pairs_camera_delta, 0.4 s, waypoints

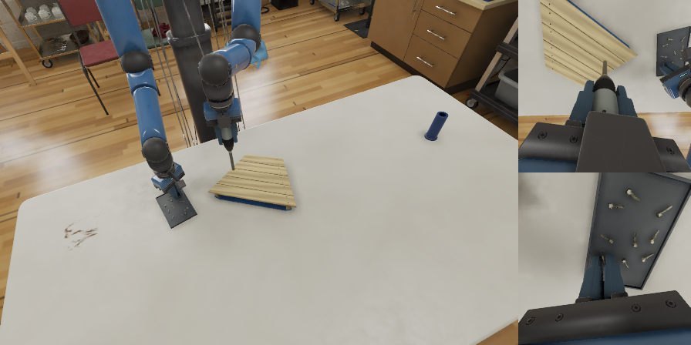R -294 76 1028, 5 64 77, -56 65 -50, 8. L -94 -103 860, 5 64 77, -98 16 -7, 33. Base. Camera 832, -6 -64 -76

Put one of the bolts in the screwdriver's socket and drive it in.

R: position x=-1 y=+0 z=+0 rotation rx=-0.5 ry=-0.3 rz=-0.3 grip=-8 | L: position x=+0 y=-1 z=-1 grip=-33 | base forward=+0 left=+0 turn_left=+0.0
